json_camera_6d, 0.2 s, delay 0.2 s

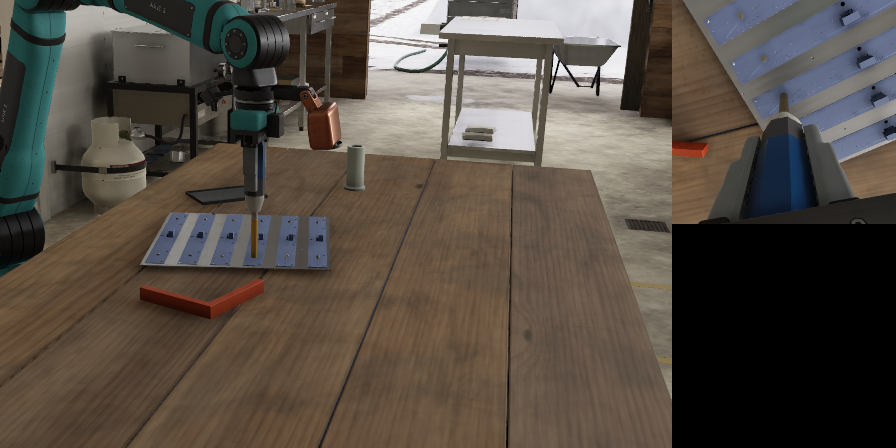R -133 -70 1484, -3 96 28, 23 -27 94, 31. Base. Camera 502, 3 -96 -29
{"arm": {"position": [-0.133, -0.070, 1.484], "rotation": [-0.973, -0.094, 0.208, 0.226, -0.269, 0.936], "gripper": 0.031}, "base": [0.000, 0.000, 0.000]}

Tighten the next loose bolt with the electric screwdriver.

{"arm": {"position": [-0.126, -0.076, 1.511], "rotation": [-0.974, -0.091, 0.208, 0.216, -0.086, 0.973], "gripper": 0.000}, "base": [0.000, 0.000, 0.000]}
